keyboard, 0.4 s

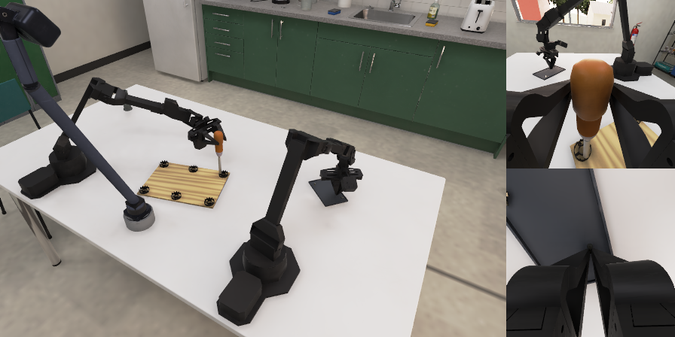R 327 858 948, 0 100 0, 100 0 5, 2. L -121 693 1056, 72 16 -68, -68 -1 -73, 36. Camera 1633, 0 62 79, 100 0 0

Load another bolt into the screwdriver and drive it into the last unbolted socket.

R> x2 L> a1 f2 x4
